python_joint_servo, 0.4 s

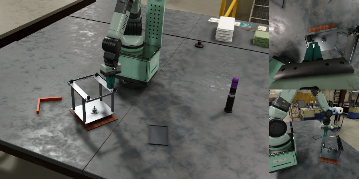R joints -25 30 -19 118 15 32 118, 420 39 208, 3 -2 -100, 85 -52 4, 6. Camera 1627 649 1026, -79 -31 -53, -39 92 4
arm.servo_j([-0.444, 0.528, -0.331, 2.058, 0.264, 0.562, 2.057])
arm.gripper.move(0.006)

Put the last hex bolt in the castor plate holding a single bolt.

arm.servo_j([-0.442, 0.533, -0.328, 2.059, 0.267, 0.557, 2.055])
arm.gripper.move(0.007)
